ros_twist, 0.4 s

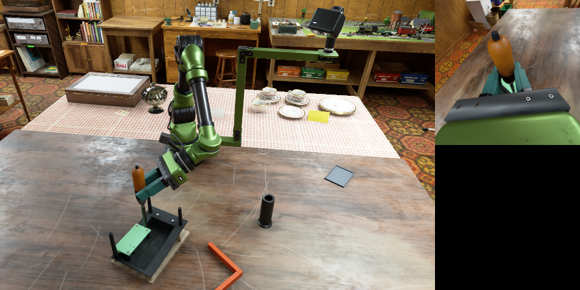R 451 -21 969, 44 -77 -45, -87 -50 0, 30. Camera 1036 231 1515, -83 -7 -55, -10 99 2

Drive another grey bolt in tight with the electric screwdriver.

twist: {linear: {x: 0.004, y: 0.002, z: -0.021}, angular: {x: 0.00, y: 0.00, z: 0.00}}
gripper: {position: 0.000}
